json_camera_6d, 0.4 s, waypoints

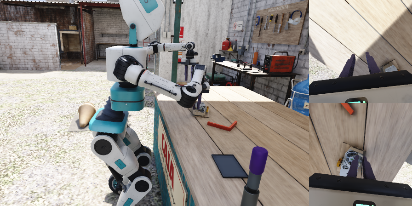R 265 26 1289, 3 82 56, -100 3 0, 16. L 277 -189 1615, 2 94 33, 82 18 -55, 39. Base. Camera 479, 3 -95 -31
{"right": {"position": [0.265, 0.026, 1.289], "rotation": [0.016, 0.564, -0.826, -0.999, 0.033, 0.004], "gripper": 0.016}, "left": {"position": [0.277, -0.189, 1.615], "rotation": [0.573, -0.279, 0.771, 0.819, 0.176, -0.546], "gripper": 0.039}, "base": [0.000, 0.000, 0.000]}

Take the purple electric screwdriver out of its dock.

{"right": {"position": [0.265, 0.000, 1.246], "rotation": [0.048, 0.564, -0.824, -0.998, 0.054, -0.021], "gripper": 0.056}, "left": {"position": [0.277, -0.188, 1.615], "rotation": [0.573, -0.279, 0.770, 0.819, 0.176, -0.546], "gripper": 0.039}, "base": [0.000, 0.000, 0.000]}
